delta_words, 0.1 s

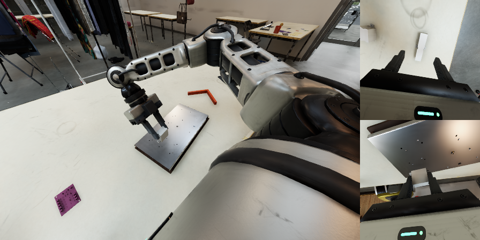R -70 334 265, 47 82 -31, 56 0 83, 37. L -573 330 -106, 0 100 0, -89 0 -45, 75. Base. Head -43 46. Camera 425, 0 72 69, 100 0 0

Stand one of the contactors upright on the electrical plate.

R left 2 down 17 tipaway 0 close 37 L right 0 E500500
